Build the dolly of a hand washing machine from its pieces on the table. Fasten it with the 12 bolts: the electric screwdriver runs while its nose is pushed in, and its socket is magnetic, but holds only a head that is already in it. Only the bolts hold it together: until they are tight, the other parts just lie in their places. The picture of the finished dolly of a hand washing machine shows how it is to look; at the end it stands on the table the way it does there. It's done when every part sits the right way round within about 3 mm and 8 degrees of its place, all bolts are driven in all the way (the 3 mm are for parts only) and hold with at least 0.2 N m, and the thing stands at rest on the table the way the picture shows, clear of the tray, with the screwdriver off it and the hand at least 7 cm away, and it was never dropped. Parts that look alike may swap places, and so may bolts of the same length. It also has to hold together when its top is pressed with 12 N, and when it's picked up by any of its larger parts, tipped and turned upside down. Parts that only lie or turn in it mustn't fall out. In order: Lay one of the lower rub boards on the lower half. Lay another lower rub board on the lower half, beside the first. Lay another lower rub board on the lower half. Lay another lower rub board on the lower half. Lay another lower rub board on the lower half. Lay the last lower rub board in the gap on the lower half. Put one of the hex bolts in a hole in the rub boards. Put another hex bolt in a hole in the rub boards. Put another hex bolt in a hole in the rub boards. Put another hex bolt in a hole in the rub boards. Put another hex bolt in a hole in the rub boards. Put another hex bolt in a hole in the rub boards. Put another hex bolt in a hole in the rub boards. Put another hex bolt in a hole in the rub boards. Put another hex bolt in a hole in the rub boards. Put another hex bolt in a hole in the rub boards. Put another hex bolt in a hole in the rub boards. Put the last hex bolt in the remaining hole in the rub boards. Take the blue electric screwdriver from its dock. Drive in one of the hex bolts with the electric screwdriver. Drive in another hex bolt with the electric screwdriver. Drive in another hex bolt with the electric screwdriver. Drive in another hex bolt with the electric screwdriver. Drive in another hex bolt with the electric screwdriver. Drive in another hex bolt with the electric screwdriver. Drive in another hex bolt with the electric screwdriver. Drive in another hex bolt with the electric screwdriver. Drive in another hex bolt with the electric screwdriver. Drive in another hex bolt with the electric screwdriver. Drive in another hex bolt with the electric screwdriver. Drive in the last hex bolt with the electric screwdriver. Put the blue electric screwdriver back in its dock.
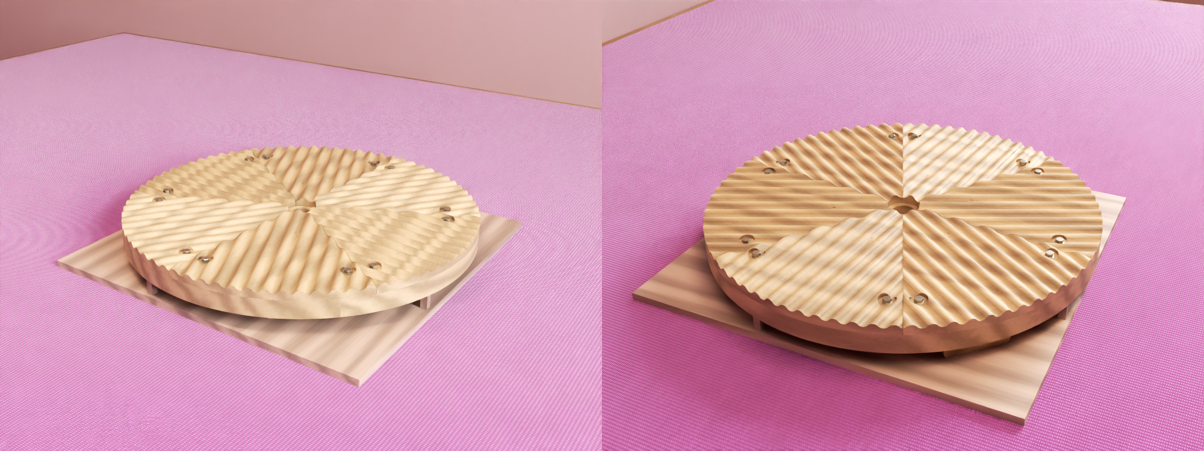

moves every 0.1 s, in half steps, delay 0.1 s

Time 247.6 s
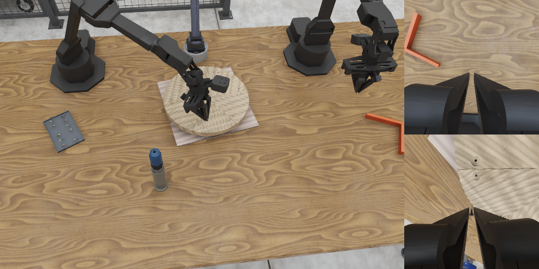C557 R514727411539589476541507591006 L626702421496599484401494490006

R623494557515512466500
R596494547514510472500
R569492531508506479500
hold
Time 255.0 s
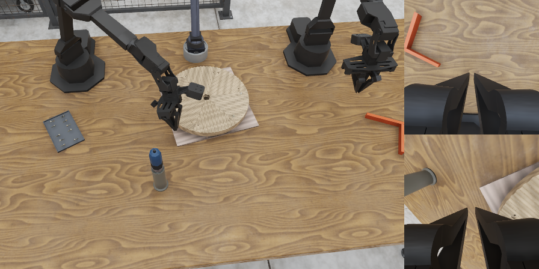C557 R478726396517593467522529593010 L626702421496599484401494490006

R350484476489484532500
R348488482493484533500
R347492488495482534500
R346494492497482534500
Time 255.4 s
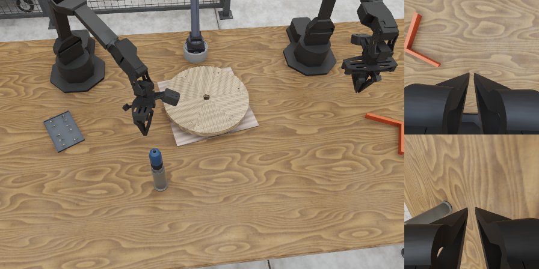C557 R453728393501594465506534594010 L626702421496599484401494490006

R347496496499482535500
R350498503501482535500
R352502512503482533500
R355504518505480534500
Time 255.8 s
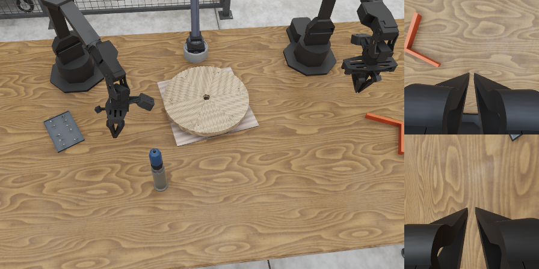C557 R432731394488593467491532594010 L626702421496599484401494490006

R358508523507480534500
R359512529509480535500
R359518538511480535500
R364522545513478533500
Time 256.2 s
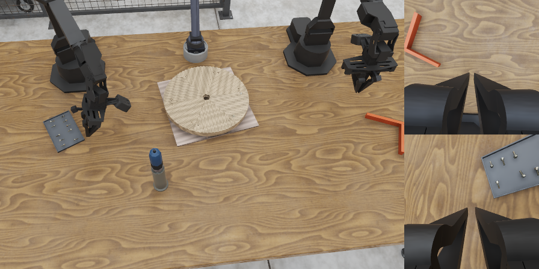C557 R409735398472592471474522594010 L626702421496599484401494490006

R375528547516478532500
R394530545515482528500
R418530538514486521500
R445522527509490514500
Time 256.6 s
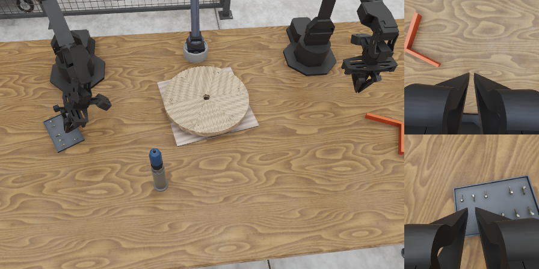C557 R388741407458588477461505592010 L626702421496599484401494490006

R470512514
R487504505501496504500
hold
hold
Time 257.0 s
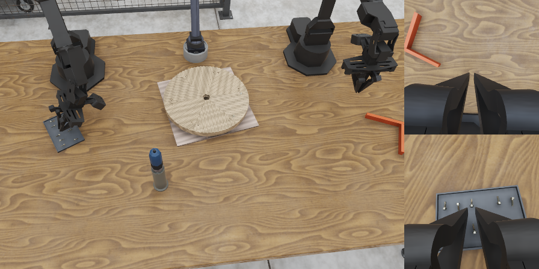C557 R384743409455587478458501591010 L626702421496599484401494490006

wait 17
R497498495
R494498489498498502500
R490500481497498503500
R486506479497500503500
R484512480498502502500
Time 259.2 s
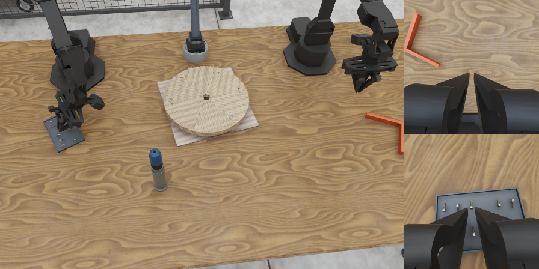C557 R383744408454586478458500591010 L626702421496599484401494490006

R486514487498504500500
R489514494498502500500
R493514494
R497512497
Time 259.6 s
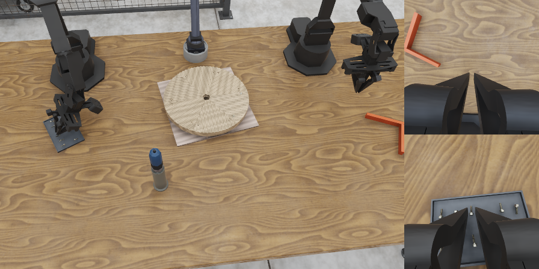C557 R381746407454586479459500591010 L626702421496599484401494490006

R496508499500500500500
R498504500
R498502498
R499500496
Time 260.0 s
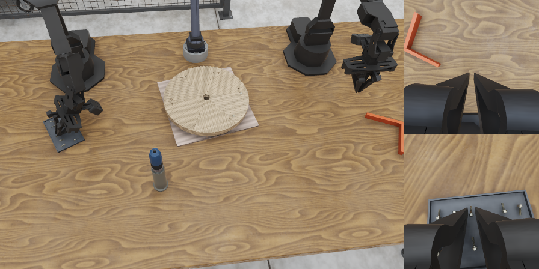C557 R381748407454586479459500591010 L626702421496599484401494490006

R499498496
hold
hold
R501496494498500500490
hold
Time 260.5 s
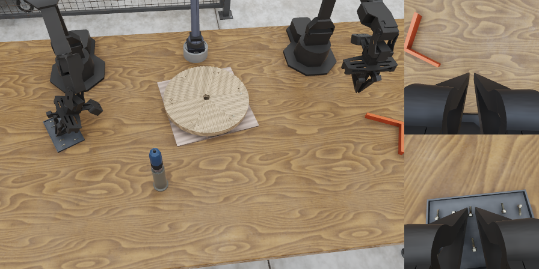C557 R381748407453586480459499591010 L626702421496599484401494490006

hold
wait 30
R502488492
R507474487495500497500
R521458480493502494500
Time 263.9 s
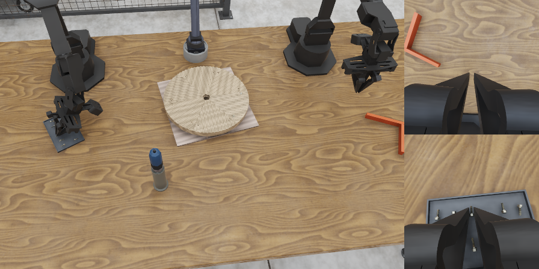C557 R381748407453586480459499591006 L626702421496599484401494490006

R539440469488506487500
R570434460488508481500
R600436454489512473500
R625442451491514467500
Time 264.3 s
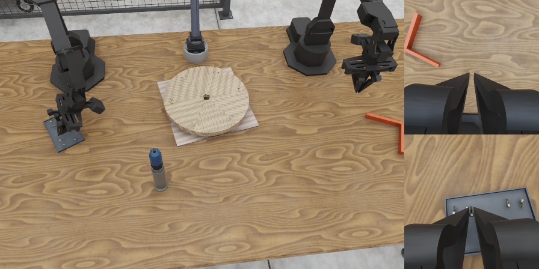C557 R389741403459589479463505593006 L626702421496599484401494490006

R641446450489514463500
R649454454491514463500
R652458459494514462500
R655460463498514463500
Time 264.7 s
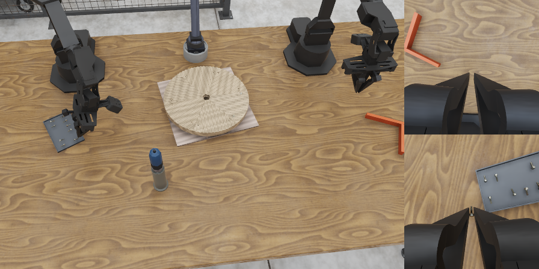C557 R411734396476595478473515595006 L626702421496599484401494490006

R656464470498512463500
R658468476500512463500
R659472485502510464500
R659472491504508462500
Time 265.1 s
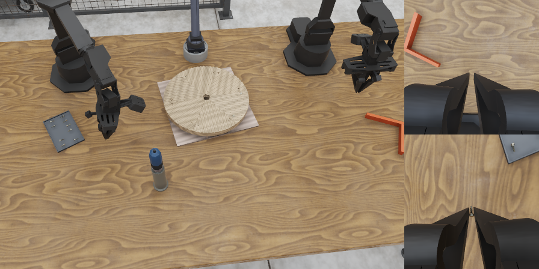C557 R435730393493598480482519597006 L626702421496599484401494490006

R660474499506508462500
R658474505506508462500
R659474511506508462500
R660472516508506463500
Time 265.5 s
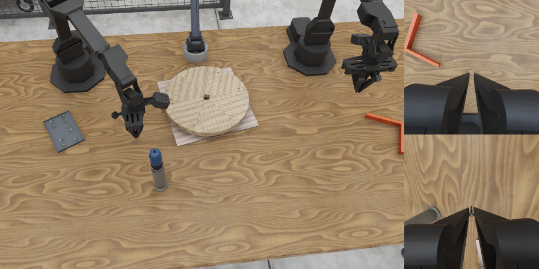C557 R456728393509598484489517598006 L626702421496599484401494490006

R660472518508504463500
R659472521510502463500
R658476527511502466500
R654478535513502466500
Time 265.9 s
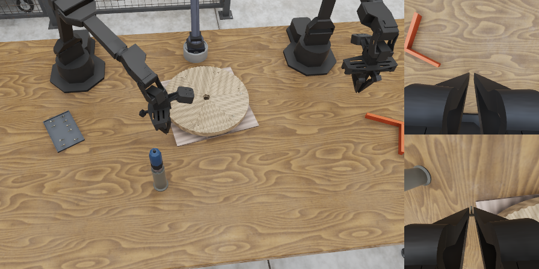C557 R483726398528596490495511599006 L626702421496599484401494490006

R652480543513502466500
R649482548516502464500
R648484554516500464500
R643486559517500467500
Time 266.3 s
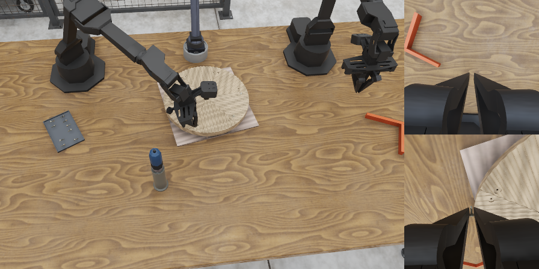C557 R503726404541591498497504600006 L626702421496599484401494490006

R637490560517498469500
R619490556516498473500
R593490544513498478500
R564488528508500483500
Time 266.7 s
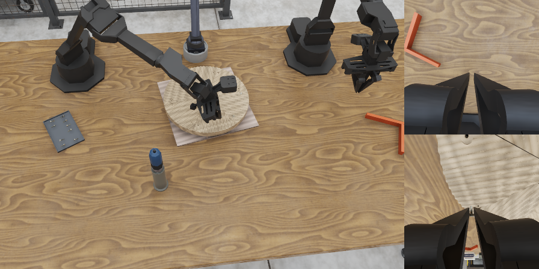C557 R524728415554584509495493600006 L626702421496599484401494490006

R539484510
hold
hold
hold
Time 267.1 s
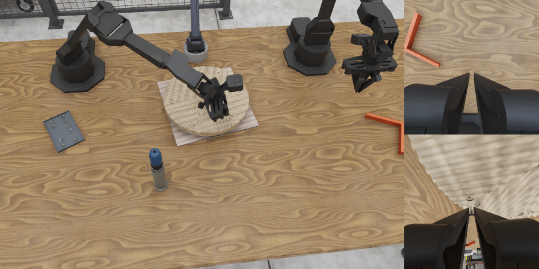C557 R528729417556582510495491599006 L626702421496599484401494490006

R509478496499502494500
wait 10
R505482495
R503492497
R501502496498500498500
R501510494
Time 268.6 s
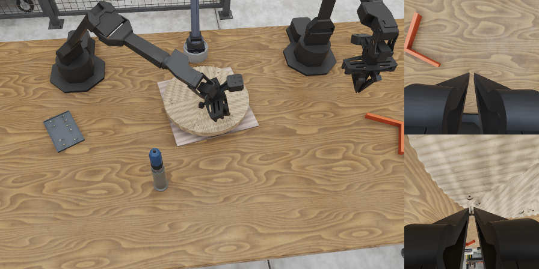C557 R528729417557582510495491599006 L626702421496599484401494490006

R504510493
R506510493498502498500
R506504493
R505500495
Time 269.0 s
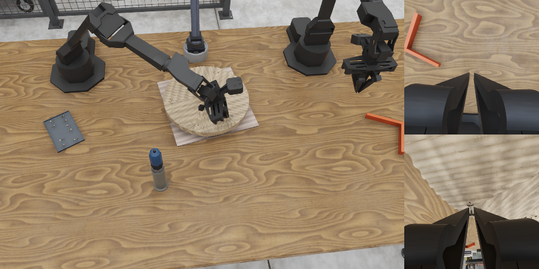C557 R528732417556582511495491599006 L626702421496599484401494490006

R505498497
R504496499
hold
R506488499
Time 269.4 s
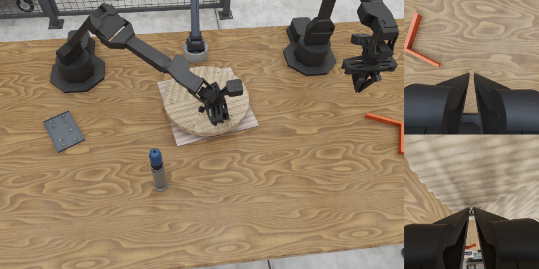C557 R528734417556582510495491599006 L626702421496599484401494490006

R508486500501500496500
R510486500
R512486501
R510486500501500496500
R508488502
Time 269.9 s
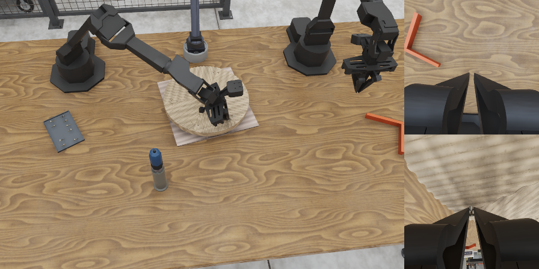C557 R528734416556582510495491599006 L626702421496599484401494490006

R504490501
R504488499
R502476498497500495500
R502468498495500495500
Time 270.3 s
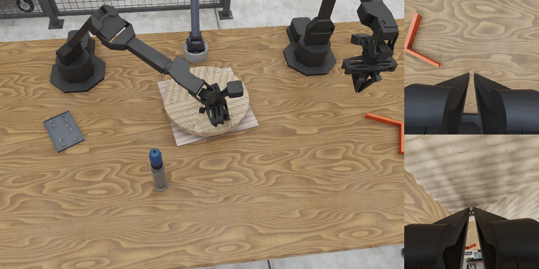C557 R529735417557582511496490599006 L626702421496599484401494490006

R502466498
hold
hold
hold
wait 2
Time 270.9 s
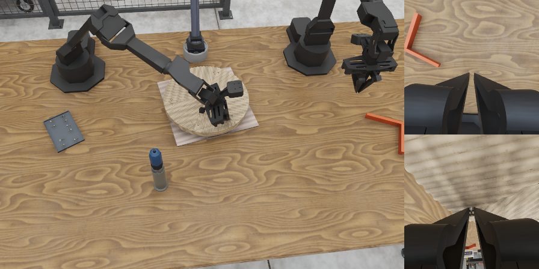C557 R529735417557582510496490599006 L626702421496599484401494490006

hold
R503464497
hold
hold
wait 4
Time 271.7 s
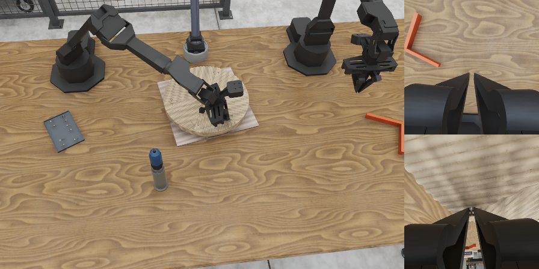C557 R529735417556582510495491599006 L626702421496599484401494490006

hold
hold
hold
hold
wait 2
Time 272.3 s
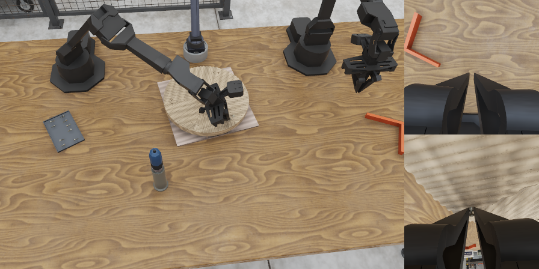C557 R529735417556582510495491599006 L626702421496599484401494490006

hold
hold
hold
hold
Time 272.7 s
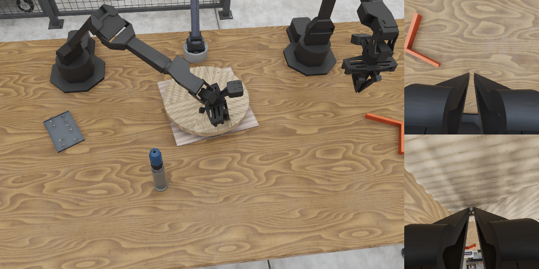C557 R529735417556582510495491599006 L626702421496599484401494490006

hold
hold
hold
hold
hold
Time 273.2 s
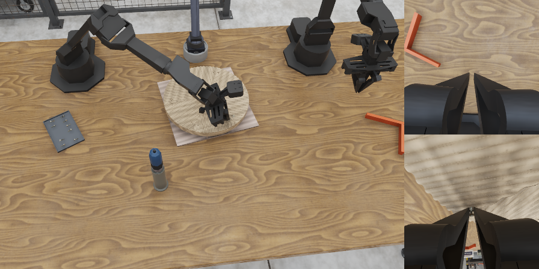C557 R529735417556582510495491599006 L626702421496599484401494490006

hold
hold
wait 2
R503464497497500493515
R503464497497500493504
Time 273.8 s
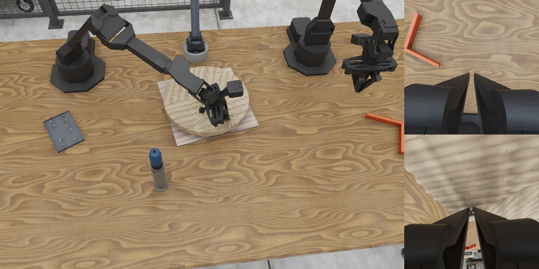C557 R529735417556582510495491599007 L626702421496599484401494490006

hold
hold
hold
R503458497
R499450494
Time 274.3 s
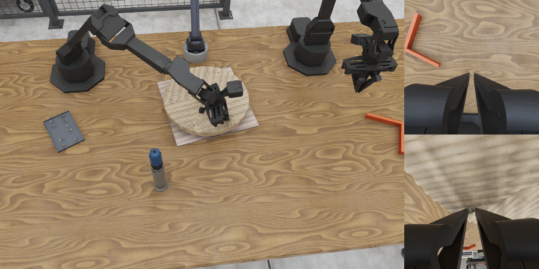C557 R528735417556582511495490599010 L626702421496599484401494490006

R495436495497502493500
R487420493
R467406491499508494500
R443400488501512494500
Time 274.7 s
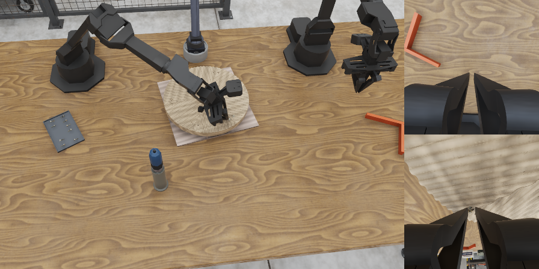C557 R526732417556582511496489599010 L626702421496599484401494490006

R412406483504520499500
R386416480510526502500
R368426476513534505500
R361438472515536507500
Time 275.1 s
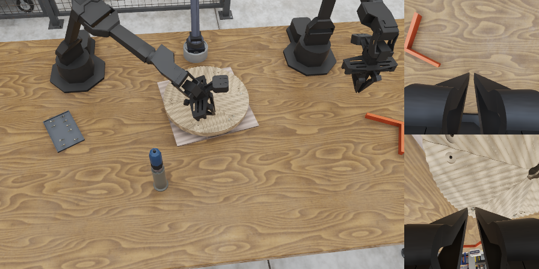C557 R513725415554583510507484599010 L626702421496599484401494490006

R360444474516540510500
R358450476518540510500
R357456480520544510500
R357460482520546510500
